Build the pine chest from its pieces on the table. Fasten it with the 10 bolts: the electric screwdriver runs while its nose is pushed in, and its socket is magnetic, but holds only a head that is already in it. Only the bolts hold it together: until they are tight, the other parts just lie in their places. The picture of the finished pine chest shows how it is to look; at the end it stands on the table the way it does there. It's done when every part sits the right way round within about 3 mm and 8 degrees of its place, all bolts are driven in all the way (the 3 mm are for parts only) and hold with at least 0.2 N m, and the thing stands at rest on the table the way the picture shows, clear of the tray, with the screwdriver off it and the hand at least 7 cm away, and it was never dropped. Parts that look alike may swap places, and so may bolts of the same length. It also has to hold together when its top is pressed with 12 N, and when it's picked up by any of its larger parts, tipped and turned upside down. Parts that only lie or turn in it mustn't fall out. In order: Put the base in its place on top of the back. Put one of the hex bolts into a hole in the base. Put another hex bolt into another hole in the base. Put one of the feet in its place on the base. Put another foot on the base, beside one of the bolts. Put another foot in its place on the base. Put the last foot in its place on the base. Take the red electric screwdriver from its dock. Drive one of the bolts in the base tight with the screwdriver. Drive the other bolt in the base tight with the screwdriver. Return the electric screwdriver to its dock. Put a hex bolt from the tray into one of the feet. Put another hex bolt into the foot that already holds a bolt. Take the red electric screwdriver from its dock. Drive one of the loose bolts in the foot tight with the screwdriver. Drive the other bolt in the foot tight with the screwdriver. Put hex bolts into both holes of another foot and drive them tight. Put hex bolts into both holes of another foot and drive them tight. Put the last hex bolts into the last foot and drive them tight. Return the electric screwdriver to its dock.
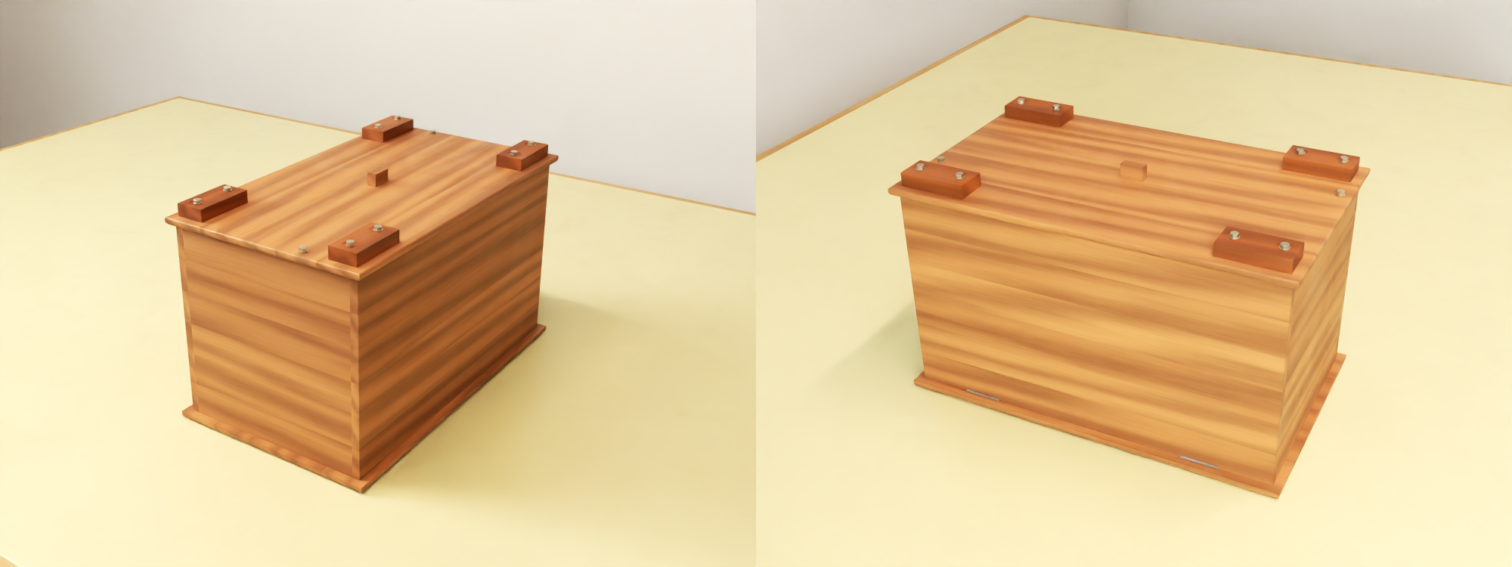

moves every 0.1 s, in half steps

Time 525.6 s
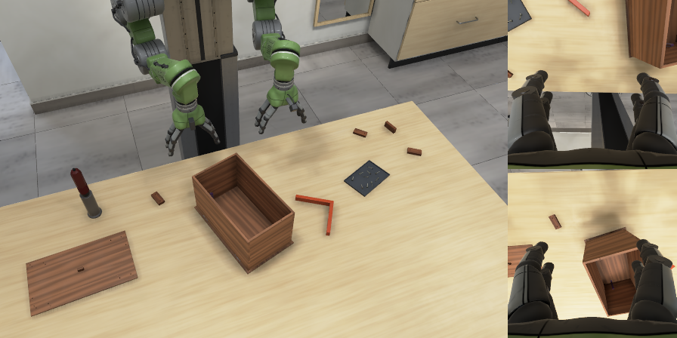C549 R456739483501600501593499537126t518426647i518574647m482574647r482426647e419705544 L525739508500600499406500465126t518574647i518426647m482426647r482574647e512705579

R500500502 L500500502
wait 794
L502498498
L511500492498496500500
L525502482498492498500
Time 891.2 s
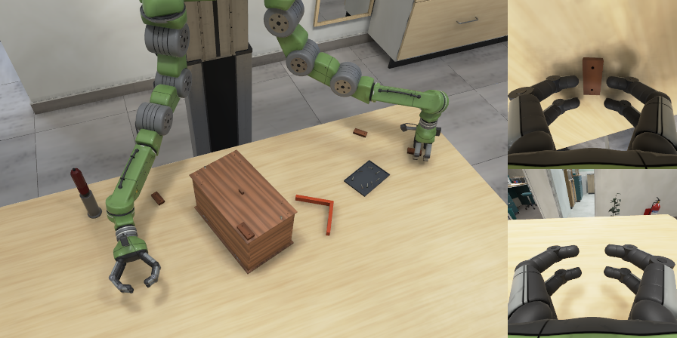C549 R427777378535526410407500464033t518475631i518524630m482525631r482476630e423736506 L661802535510600497525500597036t518526631i518474631m482474631r482526631e583738563

R498498502
Lt500498500i500501500m500501500r500499500
Lt500493500i500506500m500506500r500494500
Lt500488500i500512500m500512500r500488500
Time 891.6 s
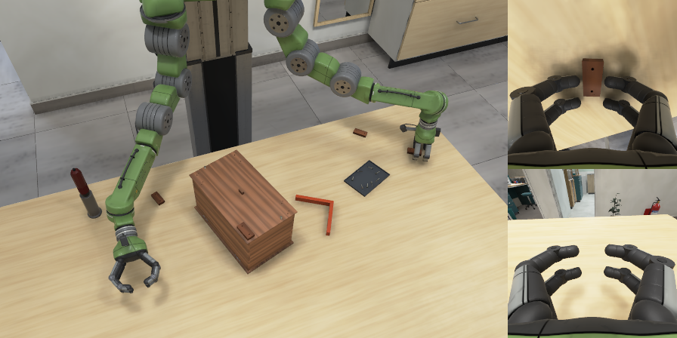C549 R427777378535526410407500464033t518475631i518524630m482525631r482476630e423736506 L661803535510599497525500597028t518521631i518477631m482477631r482523631e583739563

Lt500495500i500506500m500506500r500494500
Lt500501499i500502498m500502498r500497498
Lt500500498i500504497m500503497r500497497
Lt500497497i500506496m500505496r500495496
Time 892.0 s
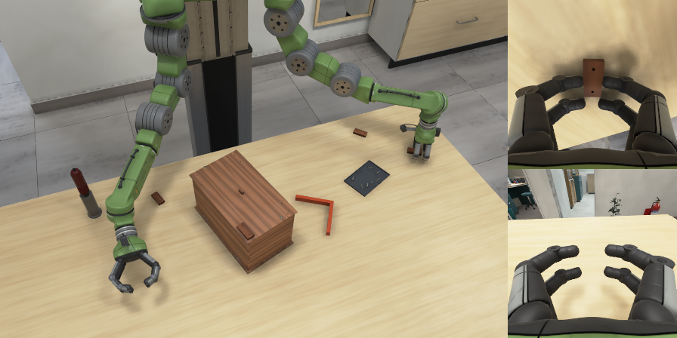C549 R427777378535526410407500464033t518475631i518524630m482525631r482476630e423736506 L661803535510599497525500597021t518519630i518482629m482484628r482516629e583739563

Lt500497498m500504498r500496498
Lt500495498i500508497m500505499r500495499
Lt500495499i500508498
Lt500494499m500503500
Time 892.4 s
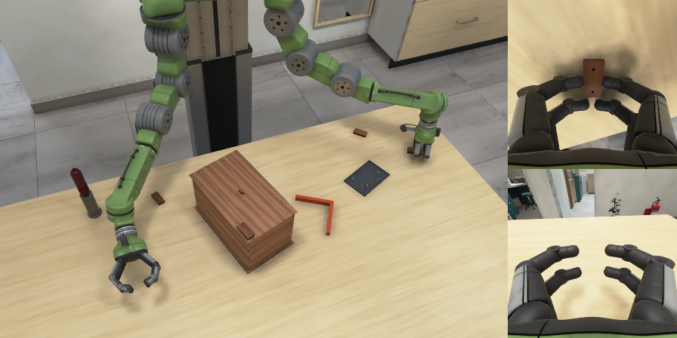C549 R427777378535526410407500464033t518475631i518524630m482525631r482476630e423736506 L661803535510599497525500597020t518518630i518483629m482489627r482511627e583739563

Li500508497m500502500r500498500
Li500509497e502480498
Re500502500 Lt500494497
hold
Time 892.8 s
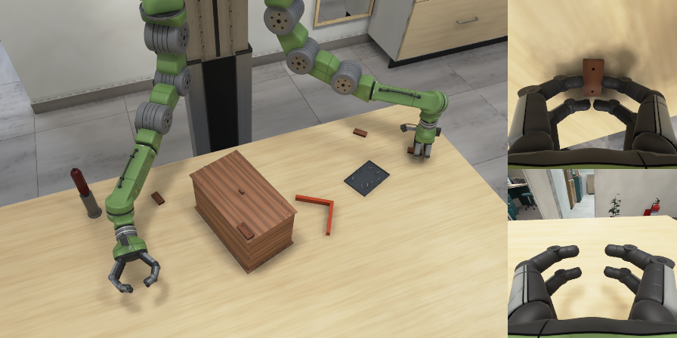C549 R427777378535526410407500464033t518475631i518524630m482525631r482476630e423736506 L661803535510599497525500597019t518517630i518482630m482490627r482509627e583736563

Li500509496
hold
hold
hold
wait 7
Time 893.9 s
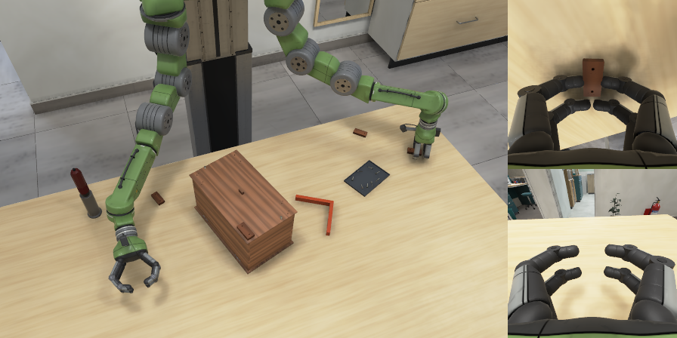C549 R427777378535526410407500464033t518475631i518524630m482525631r482476630e423737506 L661803535510599497525500597019t518517630i518482630m482490627r482509627e583737563

hold
hold
hold
hold
hold
Lt500495498
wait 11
Li500510495
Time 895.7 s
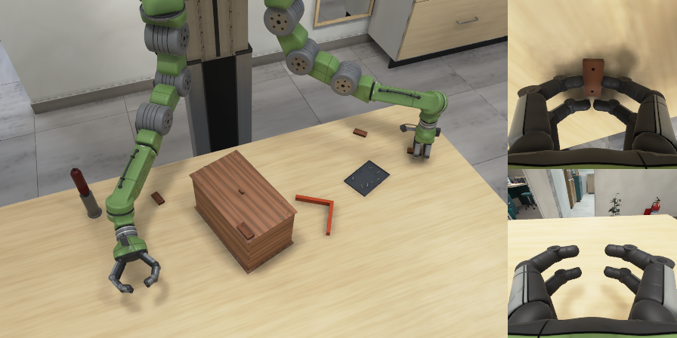C549 R427777378535526410407500464033t518475631i518524630m482525631r482476630e423737506 L661803535510599497525500597019t518518631i518482630m482490627r482509627e583737563

hold
hold
hold
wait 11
R498492502 L498492502
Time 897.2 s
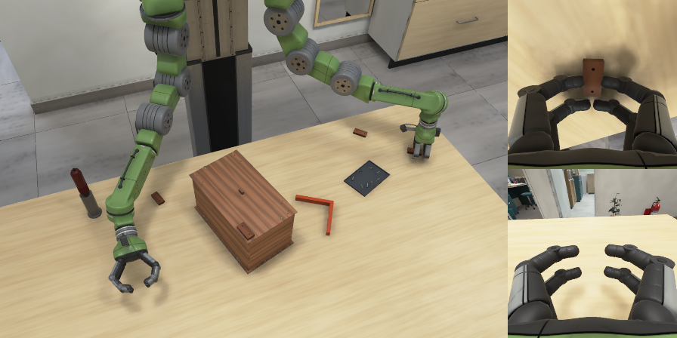C549 R427776378535526410407500464033t518475631i518524630m482525631r482476630e423737506 L661803535510599497525500597019t518518631i518482630m482490627r482509627e583737563

R498476502e500478500 L498476502e502476498
R500458502e500460498 L500458500e502456498
R500444502e500446498 L500446502e502442498
R498448502e500446498 L496448501e500444498
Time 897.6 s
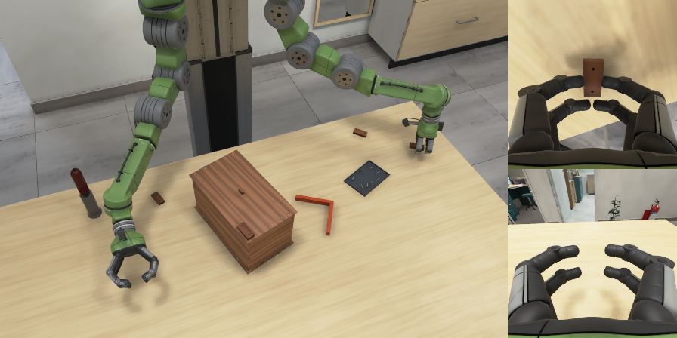C549 R427769378535526410407500464033t518475631i518524630m482525631r482476630e423729506 L661795535510599497525500597019t518518631i518482630m482490627r482509627e583730563

R498450502e500450498 L498450502e500450498
R498464502 L498462502
R500482502e500482498 L498480502e502480498
hold
